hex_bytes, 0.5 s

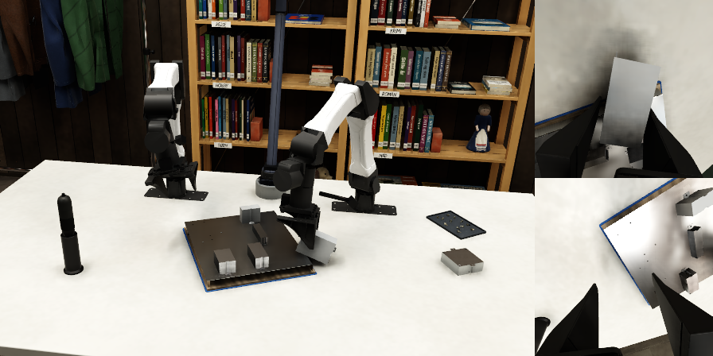R -221 641 1395, 23 97 -9, 97 -22 2, 75. L 130 737 1296, -8 98 -16, -19 -18 -97, 60. Camera 791, 1 40 92, 100 -2 0

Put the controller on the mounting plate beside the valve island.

80080080080080080001A7FD80581A8008008008E0
